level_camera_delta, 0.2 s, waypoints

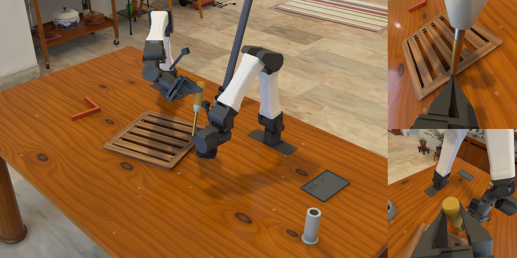R 10 796 1526, 83 47 -28, -9 -39 -92, 31. L -13 957 1448, -52 69 51, 86 40 32, 1. Camera 1026, -1 54 84, 100 2 0

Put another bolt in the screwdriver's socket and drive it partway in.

R494510524484492499490 L500499500500500500499
